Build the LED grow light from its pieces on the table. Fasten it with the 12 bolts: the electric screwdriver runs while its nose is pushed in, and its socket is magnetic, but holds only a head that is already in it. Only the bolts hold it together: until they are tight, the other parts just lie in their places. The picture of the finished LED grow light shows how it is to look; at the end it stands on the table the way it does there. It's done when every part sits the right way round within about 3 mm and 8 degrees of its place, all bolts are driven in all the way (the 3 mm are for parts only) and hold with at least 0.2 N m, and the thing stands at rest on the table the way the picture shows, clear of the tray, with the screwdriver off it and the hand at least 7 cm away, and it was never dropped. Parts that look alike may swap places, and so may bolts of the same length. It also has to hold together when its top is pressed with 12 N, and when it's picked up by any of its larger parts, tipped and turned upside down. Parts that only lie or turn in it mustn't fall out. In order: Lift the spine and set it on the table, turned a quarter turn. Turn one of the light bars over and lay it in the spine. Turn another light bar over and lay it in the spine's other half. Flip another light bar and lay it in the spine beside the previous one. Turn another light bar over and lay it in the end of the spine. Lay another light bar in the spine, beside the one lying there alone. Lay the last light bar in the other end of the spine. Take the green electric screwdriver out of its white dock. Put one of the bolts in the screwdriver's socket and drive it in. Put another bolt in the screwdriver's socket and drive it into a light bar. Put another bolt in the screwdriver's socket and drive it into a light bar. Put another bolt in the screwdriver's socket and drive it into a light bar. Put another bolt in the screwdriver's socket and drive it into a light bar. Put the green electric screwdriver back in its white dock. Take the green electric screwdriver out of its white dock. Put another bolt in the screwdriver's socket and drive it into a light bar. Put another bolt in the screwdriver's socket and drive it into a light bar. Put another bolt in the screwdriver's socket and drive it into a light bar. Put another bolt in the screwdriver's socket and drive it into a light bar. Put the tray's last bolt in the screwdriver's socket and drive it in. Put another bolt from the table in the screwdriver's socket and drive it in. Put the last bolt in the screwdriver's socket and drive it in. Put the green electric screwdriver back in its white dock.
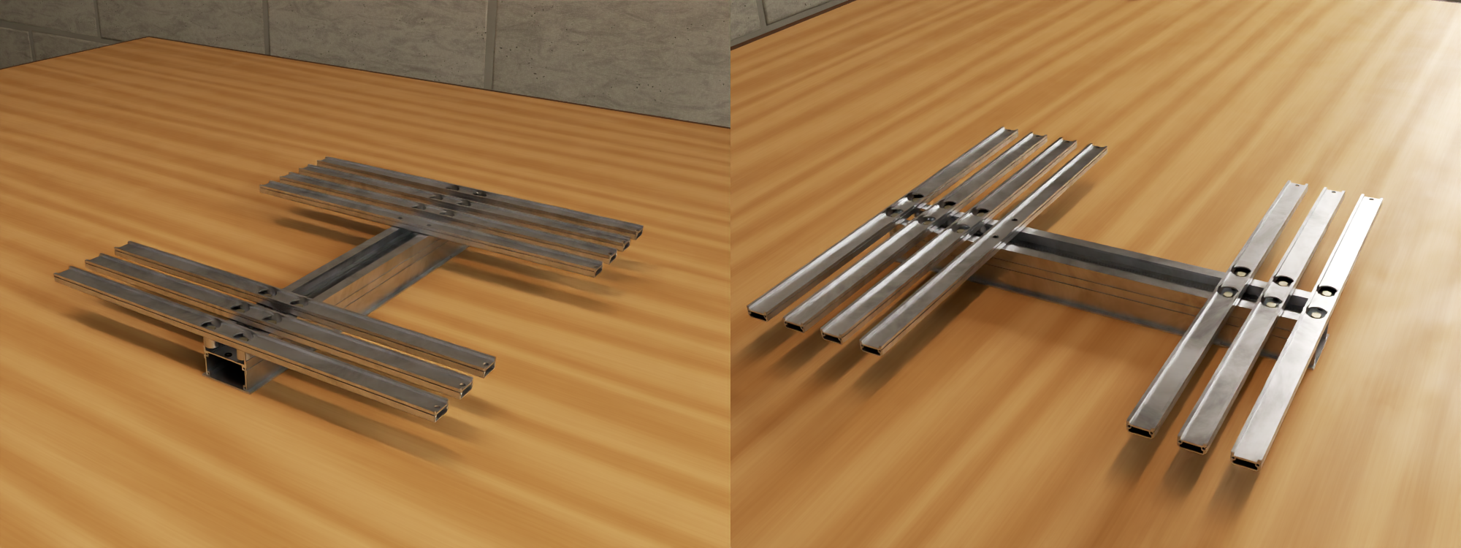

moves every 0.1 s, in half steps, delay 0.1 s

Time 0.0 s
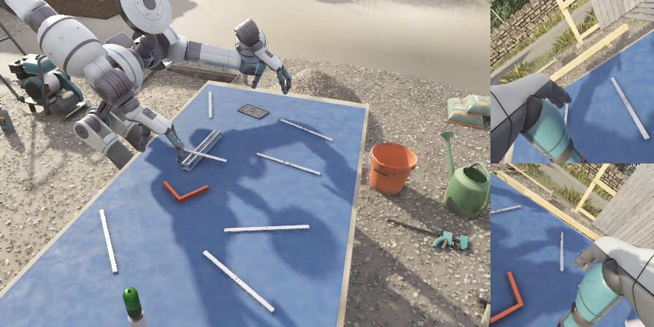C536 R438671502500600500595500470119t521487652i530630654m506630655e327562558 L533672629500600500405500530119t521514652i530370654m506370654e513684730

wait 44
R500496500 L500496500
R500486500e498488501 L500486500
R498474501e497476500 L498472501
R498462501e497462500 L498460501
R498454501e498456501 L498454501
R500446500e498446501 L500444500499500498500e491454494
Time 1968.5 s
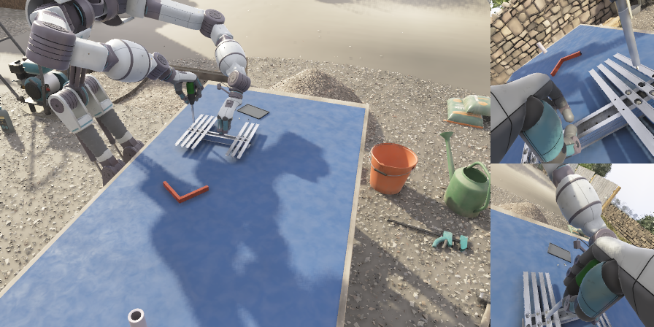C536 R445688633517598512577479560017t522538653i534574654m509576654e364592520 L483729624496599487529514595000t524456633i527428635m509446593e461641754

hold
hold
hold
hold
hold
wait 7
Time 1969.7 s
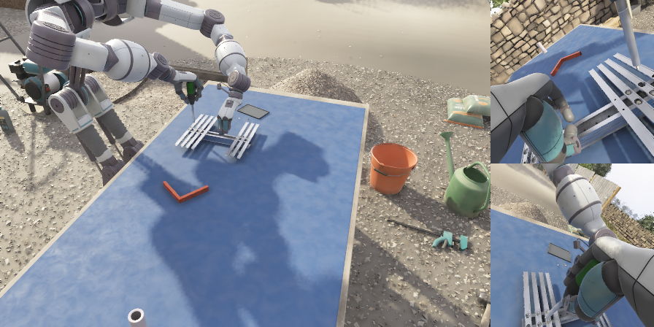C536 R445688633517598512577479560017t522538653i534574654m509576654e364592520 L483728624496599487529514595000t524456633i527428635m509446593e461641754

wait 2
R500500500
R500504500
R500508500
R500510500
R500510500
R500512500
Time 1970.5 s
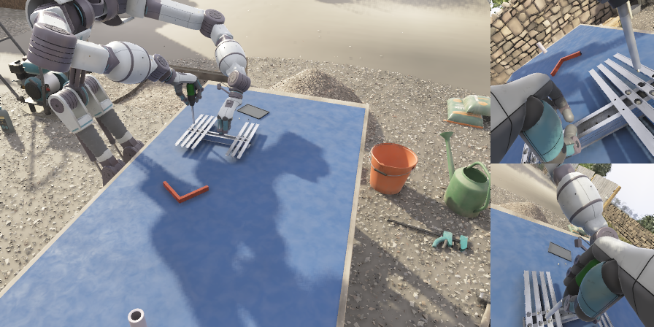C536 R445691633517598512577479560017t522538653i534574654m509576654e365594520 L483729623496599487529514595000t524456633i527428635m509446593e461641754

R500512500499500501500
R500510500
R500508500
R499510499
R499510499
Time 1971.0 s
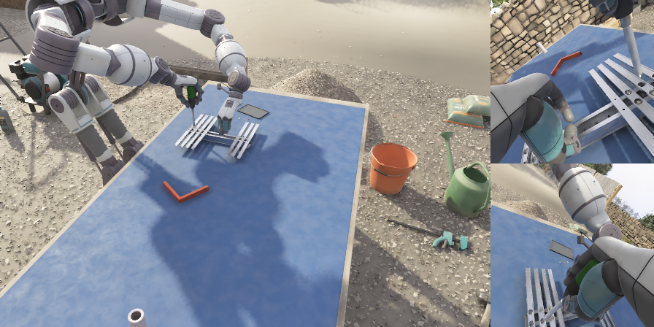C536 R445693633516598512577480560017t522538653i534574654m509576654e366596520 L483729624496599487529514595000t524456633i527428635m509446593e461641754

R499510499
R500510500
R500512500t503531489
R500512500
R500510500
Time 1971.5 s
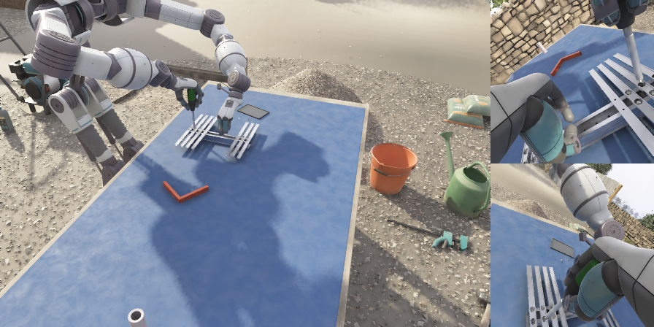C536 R445697633516598512577480560017t522538653i534574654m509576654e366599520 L483729624496599487529514595000t524456633i527428635m509446593e461641754

R500508500t503530489
R500506500
hold
R500500500
R500500500
R500502500
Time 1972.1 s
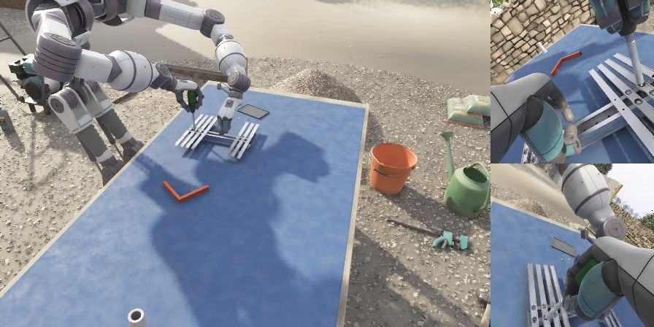C536 R445698633516598512577480560017t522538653i534574654m509576654e366600520 L483728623496599487529514595000t524456633i527428635m509446593e461641754

hold
R500500500
R500500500
hold
R500500500
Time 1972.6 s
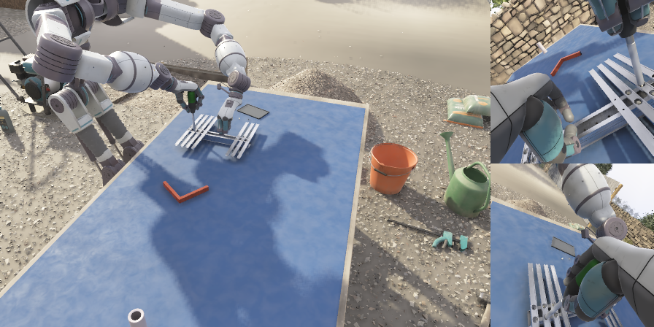C536 R445699633516598512577480560017t522538653i534574654m509576654e366601520 L483728624496599487529514595000t524456633i527428635m509446593e461641754

R500500500
R500502500
hold
R500500500
R500500500
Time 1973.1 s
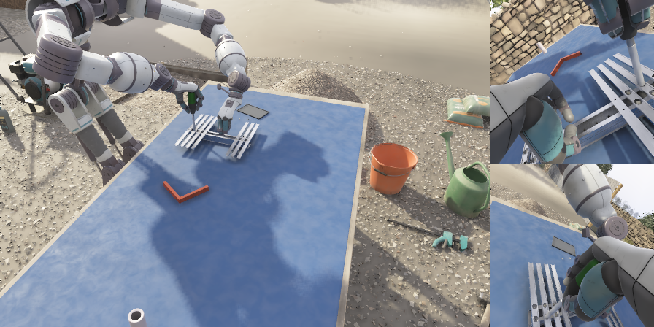C536 R446700633516598512577480560017t522538653i534574654m509576654e366602520 L483729624496599487529514595000t524456633i527428635m509446593e461641754

hold
R500502500
R500498500t502530489
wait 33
R499502499
R499504499
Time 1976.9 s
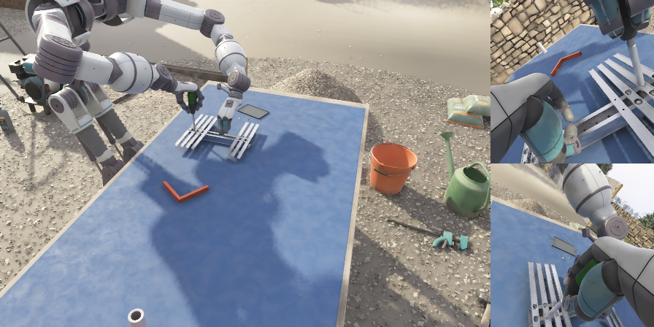C536 R445700633516598512577480560017t521538653i534574654m509576654e366602520 L483728624496599487529514595000t524456633i527428635m509446593e461641754

R499506499
R500510500
R500512500
R500512500
R500512500
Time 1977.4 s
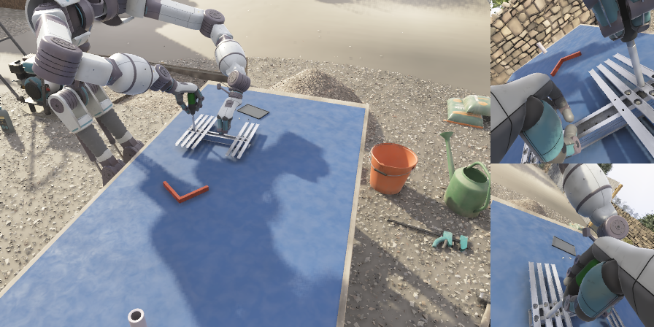C536 R445701633517598512577480560017t521538653i534574654m509576654e366603520 L483728624496599487529514595000t524456633i527428635m509446593e461641754

hold
hold
hold
R500510500
hold
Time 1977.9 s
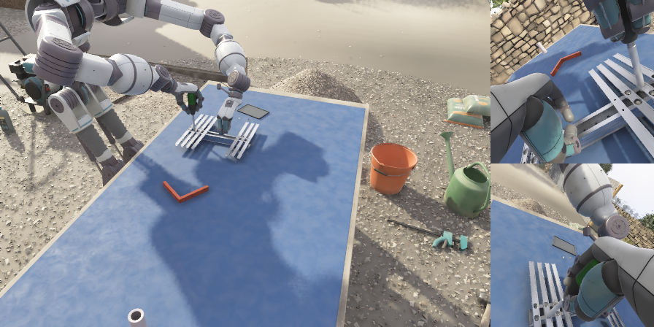C536 R445701633517598512577480560017t521538653i534574654m509576654e366603520 L483729624496599487529514595000t524456633i527428635m509446593e461641754

hold
Rt503530489
R500510500
hold
R499510499
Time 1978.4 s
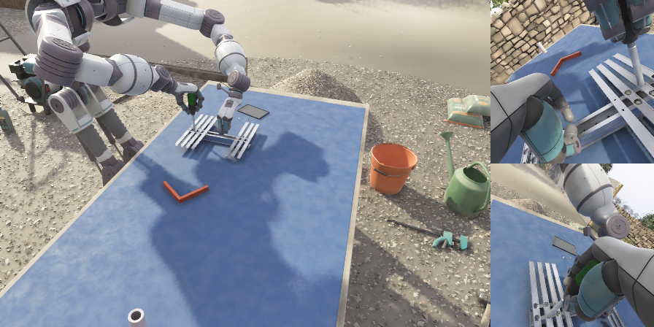C536 R445701633517598512577480560017t521538653i534574654m509576654e366604520 L483728624496599487529514595000t524456633i527428635m509446593e461641754

hold
hold
R501510499
hold
R500510500
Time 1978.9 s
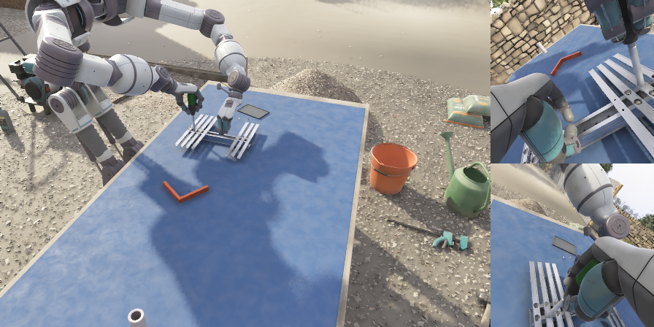C536 R445702633517598512577480560017t521538653i534574654m509576654e366604520 L483728624496599487529514595000t524456633i527428635m509446593e461641754

hold
hold
hold
R500510500
hold
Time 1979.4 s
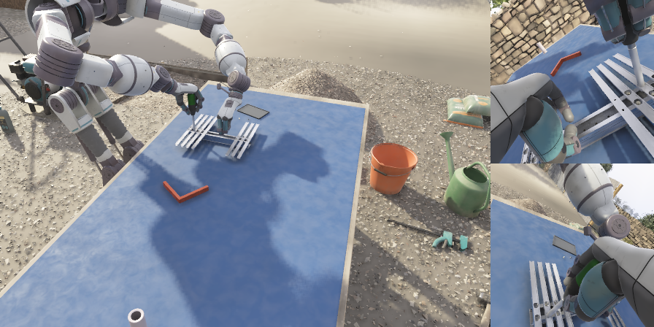C536 R445702633517598512577480560017t521538653i534574654m509576654e366604520 L483728624496599487529514595000t524456633i527428635m509446593e461641754

hold
hold
hold
R501510499
Rt510530489i497490496
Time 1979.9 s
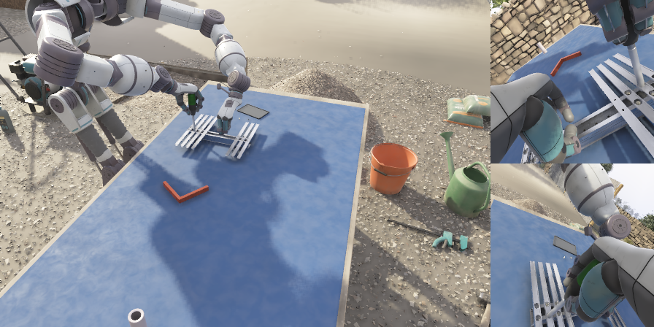C536 R445702633516598512577480561016t515538652i534571654m509579654e367604520 L483728624496599487529514595000t524456633i527428635m509446593e461641754

Ri497489496
Rt507530489
hold
Rt506531488i497486495
hold
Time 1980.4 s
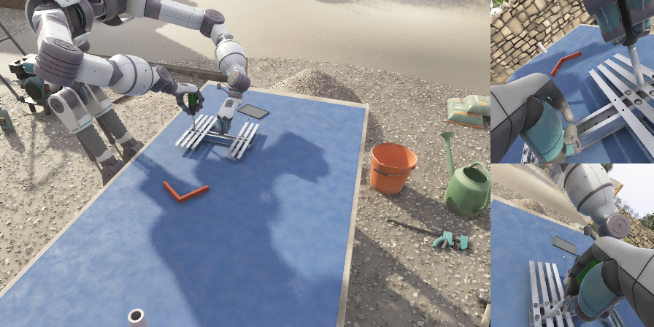C536 R446702633517598512577480560017t520538653i533574654m509577654e367604520 L483728624496599487529514595000t524456633i527428635m509446593e461641754

hold
hold
Rt505529490i498487496
Rt502514496i499494498m500492497
Rt499500500i499500500m500499500
Rt500499500i500501500m500501500
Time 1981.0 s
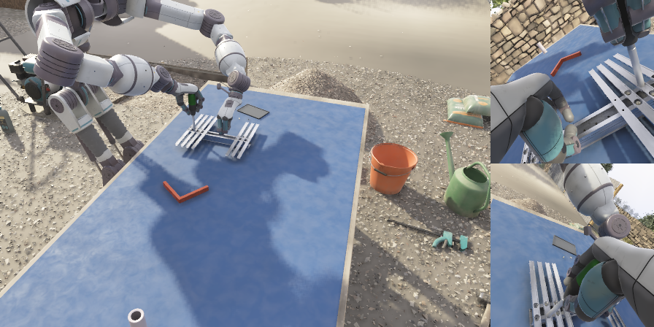C536 R446702633517598512577480560020t520536653i533575655m509578654e367604520 L483728624496599487529514595000t524456633i527428635m509446593e461641754

Ri500501500
Rt500500499m500501500
R499510499t500499500i500501500m500501500
Rt500496500i499506500m500505500
Rt501495500i499509499m500506499
Rt501497501i500507500m500504500
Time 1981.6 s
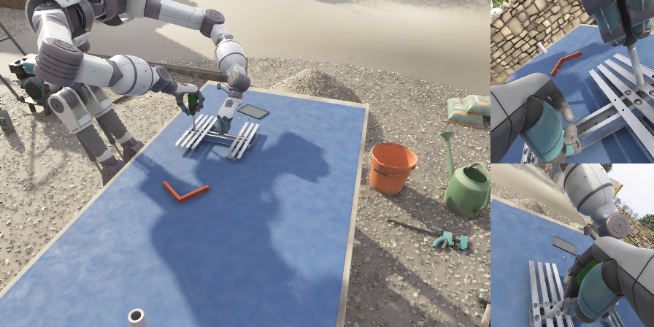C536 R446702633517598512577480560030t520532653i533581654m509583654e366604520 L483728624496599487529514595000t524456633i527428635m509446593e461641754

Rt501500500i501503500m500501500
hold
Rt500501500i500499500
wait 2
R500510497
R501510496
R503510494
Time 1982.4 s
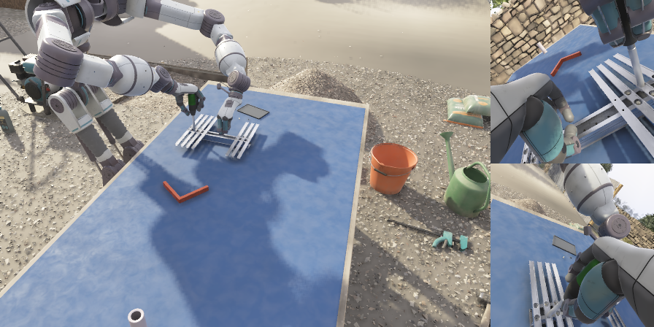C536 R446702633517598512577479560032t521532653i533584654m509585654e366604520 L483728624496599487529514595000t524456633i527428635m509446593e461641754

hold
R503510494
R503510494
hold
hold
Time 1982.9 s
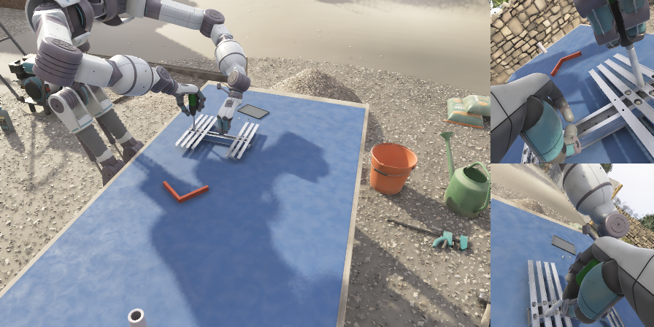C536 R446702632517598512577479560032t521532653i533584654m509585654e366604520 L483728624496599487529514595000t524456633i527428635m509446593e461641754

Rt500504500i500497500m500497500
Rt500505500i500496500m500496500
Ri500495500m500496500
Rt500499500i500495500m500496500
Ri500501500m500496500
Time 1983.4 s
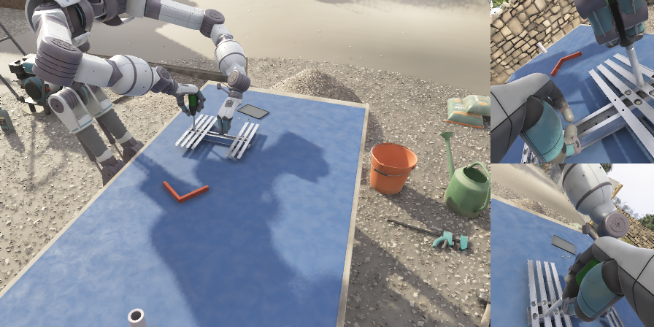C536 R446702632517598512577479560026t521533654i534579655m509579654e366604520 L483728624496599487529514595000t524456633i527428635m509446593e461641754

Rt501509498i500497499m500498499
Rt502523494i499490497m500493497
Rt504535488i498483495m499487494
Rt504536486i497483494m499485493
Rt504535487
Rt504532488m500486494
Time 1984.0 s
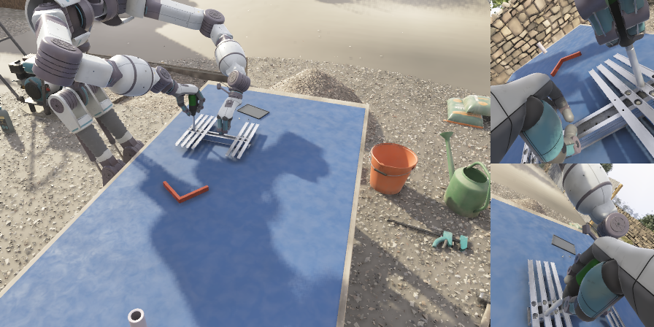C536 R446702632517598512577480560021t521537653i534578654m508578654e366603520 L483728624496599487529514595000t524456633i527428635m509446593e461641754

R501510499t503531489i498485495m500487495
Rt503529490i498486495m500488495
Rt503527491i498487496m500489496
Rt503525492i498488496
Rm500490496
Rt502524493i498489497
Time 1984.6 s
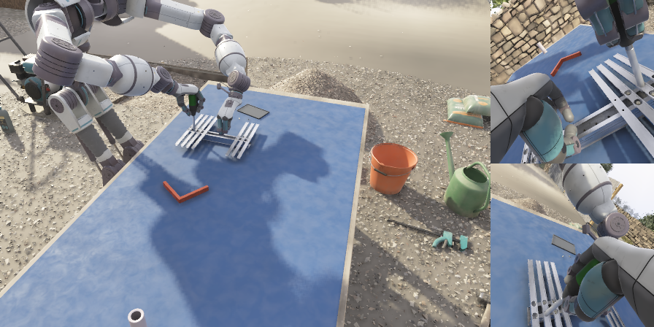C536 R446702632517598512577480560022t521536653i534578654m509579654e366603520 L483728624496599487529514595000t524456633i527428635m509446593e461641754

Rt502523493m499491496
hold
Rt502522494
Rm500491497
hold
Ri498490497
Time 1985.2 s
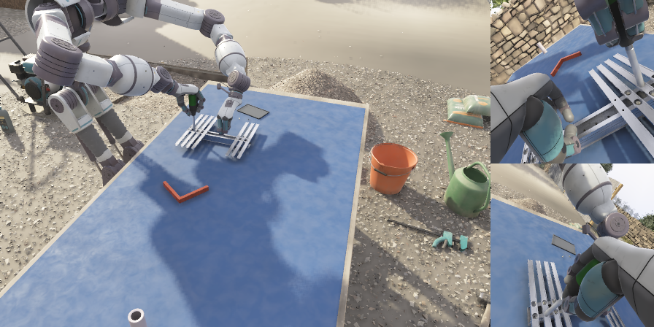C536 R446702632517598512577480560022t521536653i534578655m509579654e366603520 L483728624496599487529514595000t524456633i527428635m509446593e461641754

Rt502521494m500492497
hold
Rt502520494
hold
hold
hold
hold
Rt502521494
hold
hold
hold
hold
hold
hold
hold
hold
Rt502520494
hold
hold
Rt502521494
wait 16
Rt503521494
hold
hold
hold
hold
hold
hold
hold
hold
hold
hold
R500510500 L501502496
R500508500 L498504490
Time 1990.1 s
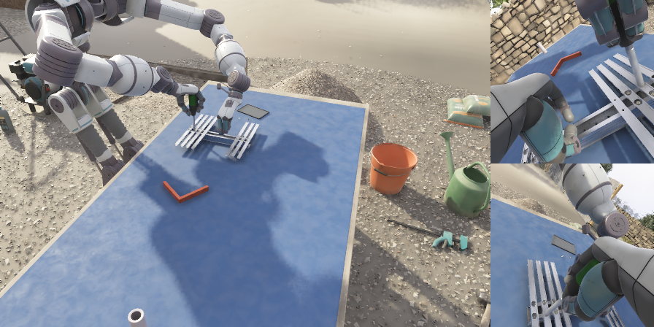C536 R446702632517598512577480560022t522536653i534578655m509579654e366603520 L483728624496599487529514595000t524456633i527428635m509446593e461641754

R500506500 L495506482
L494508475
R500506500 L494510475
R500504500 L496512477
L498512484
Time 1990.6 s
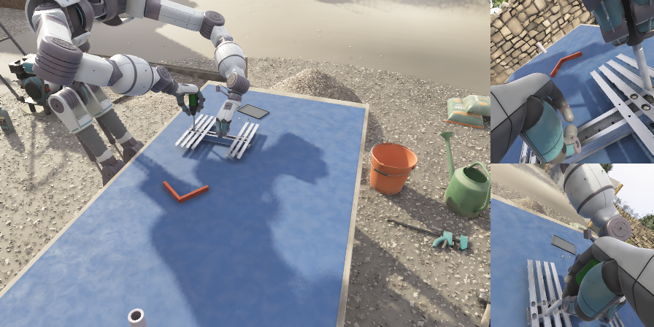C536 R446702632517598512577480560022t522536653i534578655m509579654e366603520 L481730618495599487529514595000t524456633i527428635m509446593e462643749

R500504500 L500510494
R500502500 L500510500
R500500500 L500508500
R500500500 L501508499
R499500499 L501506499
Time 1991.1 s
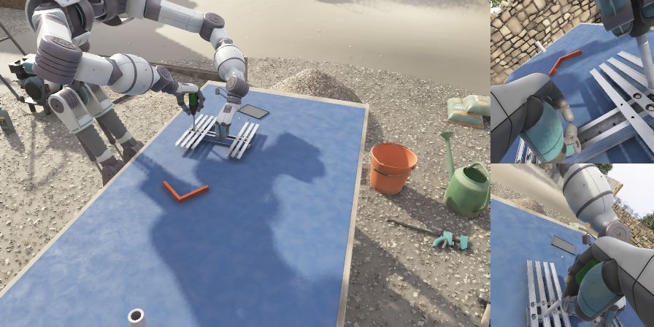C536 R447701632516598511577480560022t522536653i534578655m509579654e366602520 L481732617496599487529514595000t524456633i527428635m509446593e461644748

Rt502520494 L500508500
R500500500 Lt499501501
L500508500
R500498500 Lt499501502
R500496500
R500494500 Lt499502503
R503490500m499491496
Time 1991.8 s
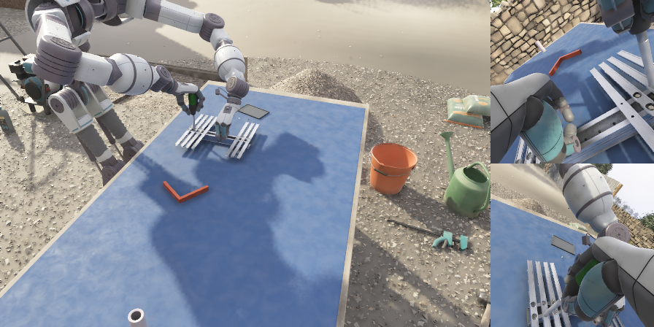C536 R446701632517598512577480560022t522536653i534578655m509579654e366602520 L481732617496599487529513595000t524454632i527428635m509446593e461644748

R503488500
R500486500 L500506500t499503503
R500484500t502521494 L500502500
R501476499 L500496500e501492501
R501468499 L500492500t499503502
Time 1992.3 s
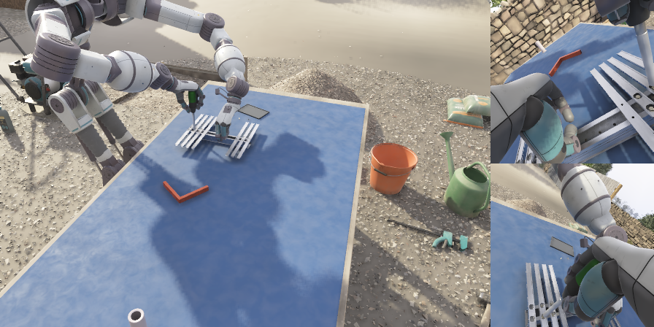C536 R446697632516598512577480560022t522536653i534578655m508578654e365599520 L481732617496599487529513595000t524455634i527428635m509446593e462644748

R503456497500502500500e496458502 L500490503
R503450494500506503500 L499490504t500500499
R511446486499510504500 L500484508t501499498
R520444475496516507500 L505474513
R530450462496524510500e492462503 L508470524500496500500
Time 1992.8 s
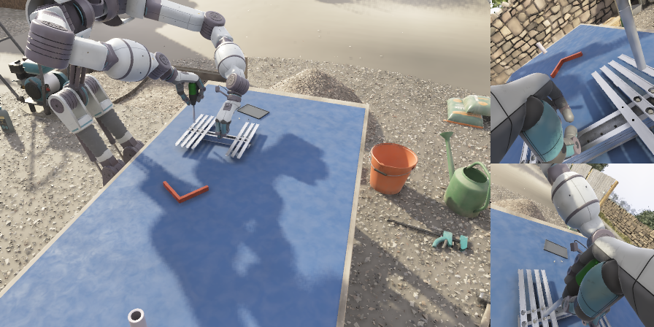C536 R449685628515598510582482555022t522536653i534578655m508578654e364588520 L481728619496599487529514595000t524456633i527428635m509446593e462641750

R537454452493532513500t501521494 L512466534500492500500t500499500e501468537
R544458445493534516500 L518468548501484501500
R548454443493536513500e505464510 L526472560501476501500
R548458443495530511500e496494499 L532488580504468501500e491458571
R546458439495520506500 L535496591506462503500
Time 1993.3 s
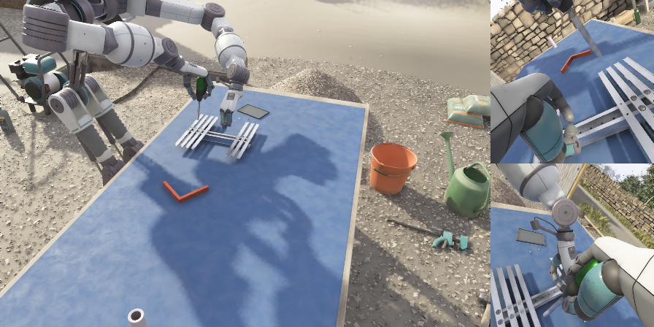C536 R460673613504600503596495529022t521536653i534578655m508579654e363581521 L488722634498599489510511599000t524455633i527428635m509446593e461633764

R550452435496506499500 L542490592504456501500e484442575
R546462434500492494500 L538502596506454503500
R547458432501480487500 L541500596504454501500e482446566
R547454429502472483500e456516480 L544496596504454501500
R543458434502470483500 L543498598506454503500
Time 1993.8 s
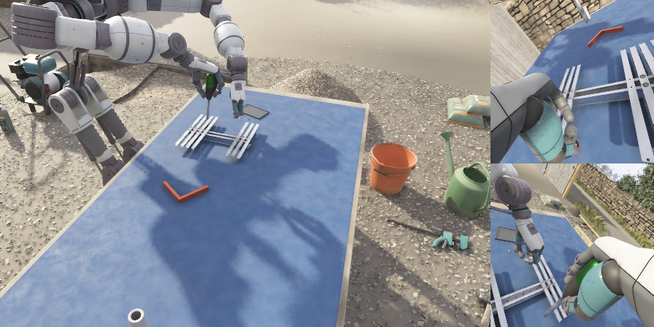C536 R472662597512599504590487541022t521536653i534578655m508579654e355579519 L499720659500600492470508595000t524455633i527428635m509446593e457619782

R536466441504472484500 L543498598507454501500
R528474458502478489500 L540500598507454501500
R519482471501486493500 L543498598507454501500
R510488487500492494500 L543498598506456503500
R503494494 L541498594504456501500e466506551
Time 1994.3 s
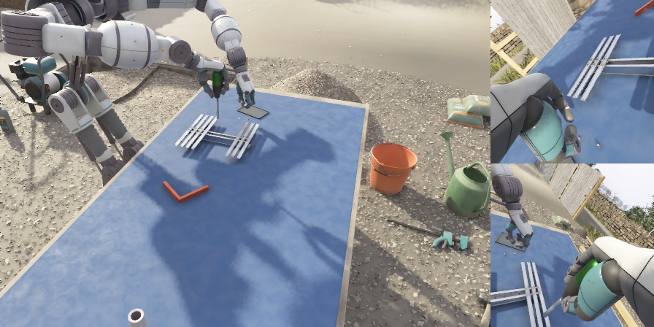C536 R478657588519598507582480553022t521536653i534578655m508579654e350583516 L510720683500600497436502576000t524455633i527428635m509446593e447619798

L538498582506460500500
L530500567506468500500
L523498546504476501500
Rt501520494 L512502531503484500500
L506500514
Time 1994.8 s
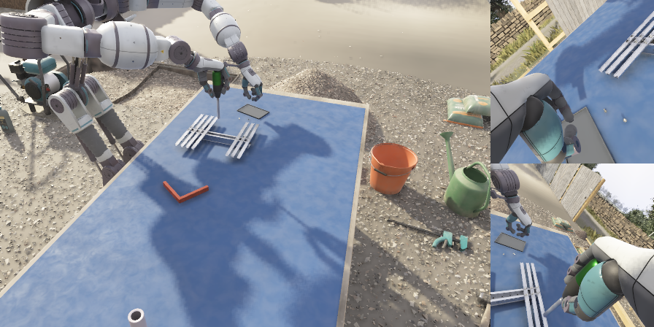C536 R478657588520598507582480553022t521536653i534578655m508579654e350584516 L515720696500600499420500560000t524455633i527428635m509446593e442620805

hold
Rt501521494 L500498500
hold
L500500500
hold
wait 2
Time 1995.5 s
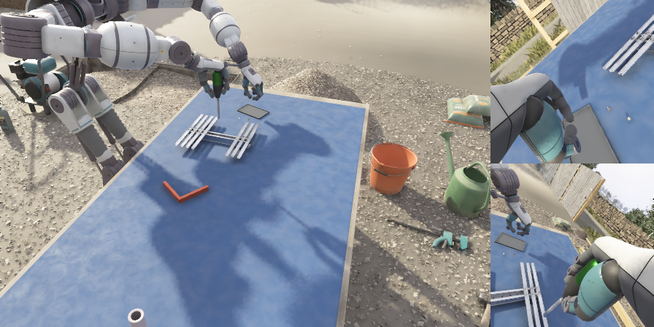C536 R478657588520598507582480553022t521536653i534578655m508579654e350584516 L516720697500600500420500560000t524455633i527428635m509446593e442620805

hold
Rt501520494
hold
hold
hold
Rt501521494
hold
hold
hold
hold
hold
Rt501520494
hold
hold
hold
hold
Rt501521494
hold
hold
hold
hold
Rt501520494
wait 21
Rt501522493i498488496
Rt502531489i497484494m500486494
Rt502533488i497483494
Rt503534488i497482494m500485493
hold
Rt503533488i497483494
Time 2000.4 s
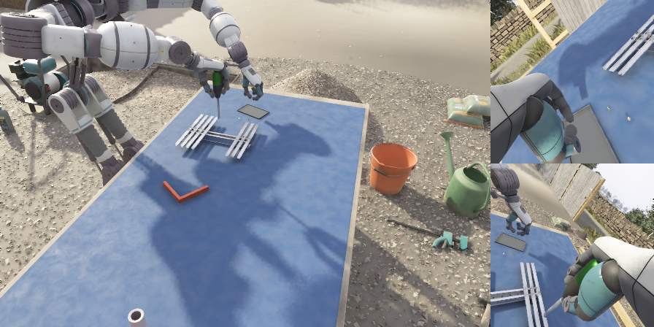C536 R478657588520598507582480553021t521536653i534577655m509578654e350584516 L516720697500600500420500560000t524455633i527428635m509446593e442620805

Rt503532489m499485494
Rt503531489i497484495m499486494
hold
Rt503530490i498485495
hold
Rt503529490m500487495
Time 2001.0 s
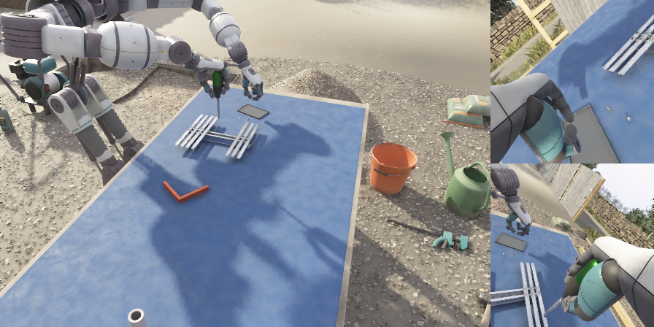C536 R478657588520598507582480553021t521536653i534577655m509578654e350584516 L516720697500600500420500560000t524455633i527428635m509446593e442620805

hold
Rt502528491i497486495
hold
Rt503527491m499488495
hold
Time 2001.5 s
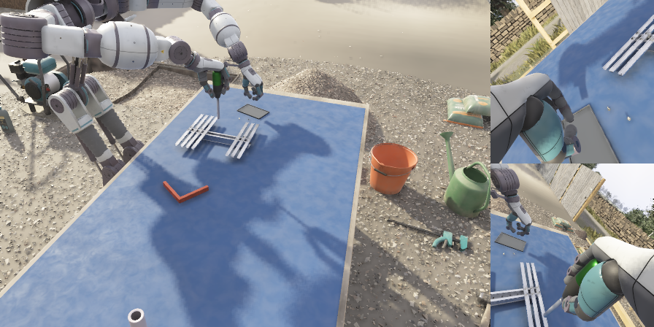C536 R478657588520598507582480553021t521536653i534577655m509579654e350584516 L516720697500600500420500560000t524455633i527428635m509446593e442620805

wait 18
Rm500487494
hold
Rt504528491
hold
hold
Rm499488495
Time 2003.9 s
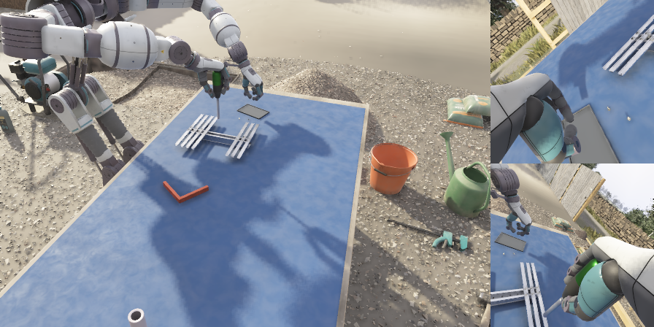C536 R478657588520598507582480553021t522536654i534577655m509578654e350584516 L516720697500600500420500560000t524455633i527428635m509446593e442620805

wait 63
Rm499487494
L500500500500498500500
L499502499500492500500
Rt503528491 L497504494500486500500
L494508489500476500500
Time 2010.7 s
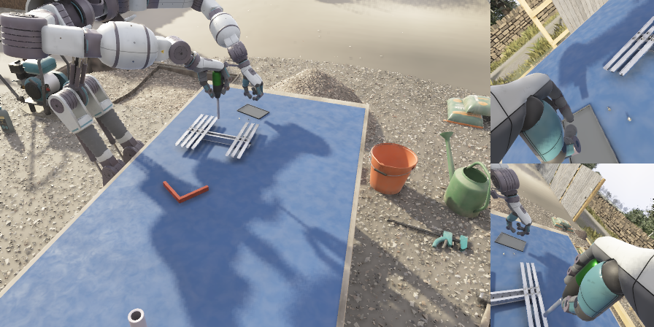C536 R478657588520598507582480553021t522536654i534577655m509578654e350584516 L516720697500600500418500557000t524455633i527428635m509446593e442621805

L491512483500466500500e509520481
L489516479501456499500
L489516476501448496500t500501500i500499500
L486522474500442497500
L488522472500440497500e528540447
